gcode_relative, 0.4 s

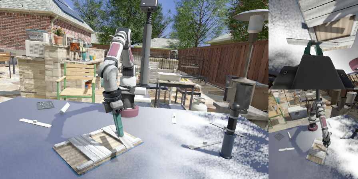R 452 5 90, -10 22 -97, -89 -46 -1, 17. Camera 1064 57 396, -98 -1 -21, -3 100 7

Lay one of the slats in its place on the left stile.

G91 G1 X-24.5 Y-59.0 Z-23.0 A0.0 B-0.1 C15.1 S0.0
